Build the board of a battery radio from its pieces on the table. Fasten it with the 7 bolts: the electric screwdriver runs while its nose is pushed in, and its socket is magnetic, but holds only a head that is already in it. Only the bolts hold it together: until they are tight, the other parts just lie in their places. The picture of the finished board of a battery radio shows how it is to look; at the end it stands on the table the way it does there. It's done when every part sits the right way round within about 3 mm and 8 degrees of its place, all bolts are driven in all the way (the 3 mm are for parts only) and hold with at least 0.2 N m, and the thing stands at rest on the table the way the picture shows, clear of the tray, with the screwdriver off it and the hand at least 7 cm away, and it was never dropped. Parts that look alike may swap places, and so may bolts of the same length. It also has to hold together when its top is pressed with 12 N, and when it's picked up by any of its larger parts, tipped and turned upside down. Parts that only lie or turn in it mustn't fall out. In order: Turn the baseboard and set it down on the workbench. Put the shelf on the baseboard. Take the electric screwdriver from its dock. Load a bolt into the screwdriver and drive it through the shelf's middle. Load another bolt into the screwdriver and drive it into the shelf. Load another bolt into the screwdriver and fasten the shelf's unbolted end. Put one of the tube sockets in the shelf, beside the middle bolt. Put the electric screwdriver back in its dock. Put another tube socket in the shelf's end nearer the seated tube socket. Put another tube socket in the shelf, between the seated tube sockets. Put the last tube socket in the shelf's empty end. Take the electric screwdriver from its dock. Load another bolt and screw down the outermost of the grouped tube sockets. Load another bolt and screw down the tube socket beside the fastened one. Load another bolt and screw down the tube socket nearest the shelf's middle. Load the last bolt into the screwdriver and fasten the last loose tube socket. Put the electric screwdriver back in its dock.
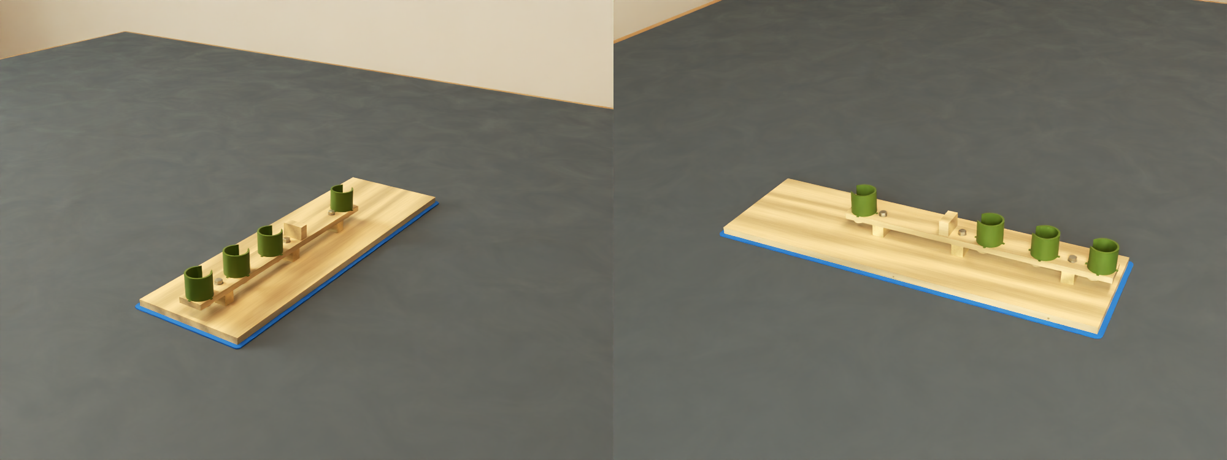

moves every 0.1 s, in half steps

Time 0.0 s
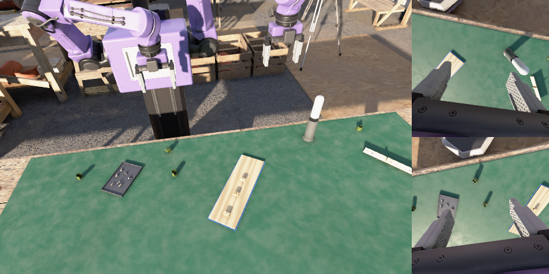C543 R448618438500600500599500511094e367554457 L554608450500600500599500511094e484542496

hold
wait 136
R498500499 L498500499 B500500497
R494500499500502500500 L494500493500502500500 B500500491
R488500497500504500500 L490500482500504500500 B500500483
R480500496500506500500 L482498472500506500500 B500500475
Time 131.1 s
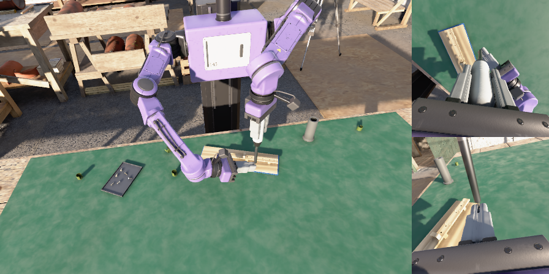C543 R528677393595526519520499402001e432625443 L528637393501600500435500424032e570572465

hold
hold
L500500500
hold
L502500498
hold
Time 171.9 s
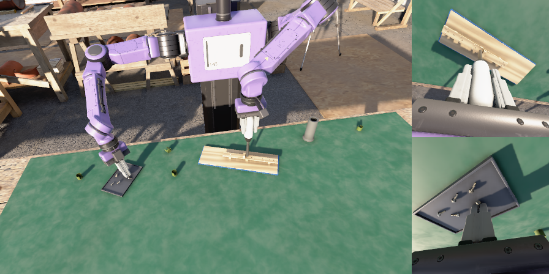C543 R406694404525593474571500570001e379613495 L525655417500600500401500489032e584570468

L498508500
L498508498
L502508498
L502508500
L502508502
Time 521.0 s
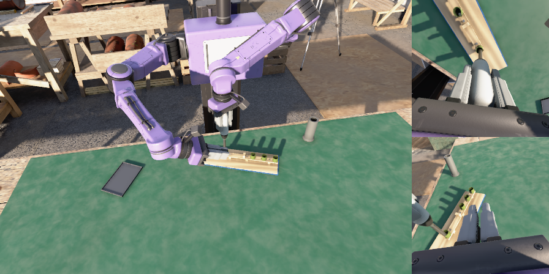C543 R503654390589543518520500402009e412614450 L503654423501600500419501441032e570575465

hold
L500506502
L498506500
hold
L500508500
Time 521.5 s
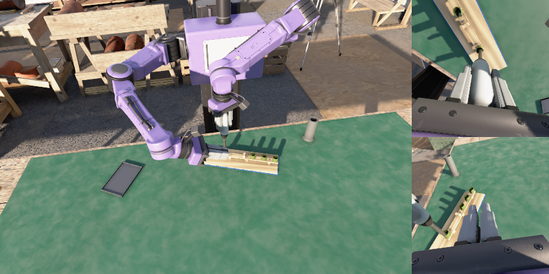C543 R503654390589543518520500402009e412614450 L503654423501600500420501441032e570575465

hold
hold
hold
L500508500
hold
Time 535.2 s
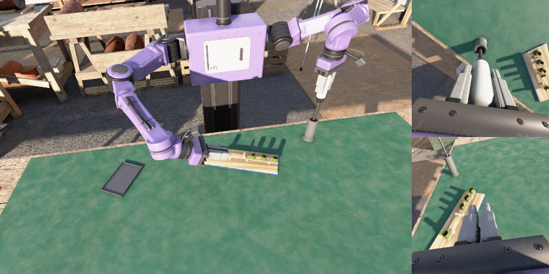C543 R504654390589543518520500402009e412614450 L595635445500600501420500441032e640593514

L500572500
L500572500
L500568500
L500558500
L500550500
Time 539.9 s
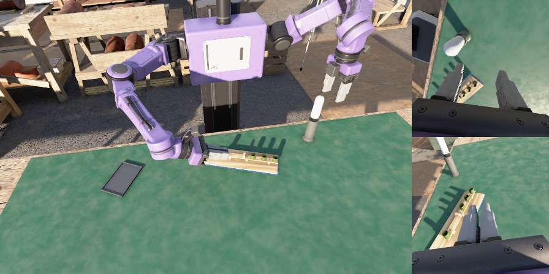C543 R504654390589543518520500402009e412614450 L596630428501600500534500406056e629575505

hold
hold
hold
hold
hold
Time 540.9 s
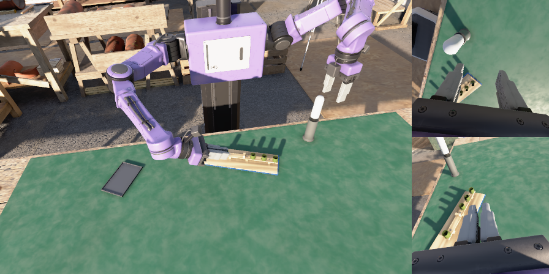C543 R504654390589543518520500402009e412614450 L596630427501600500536500407056e629575505

done
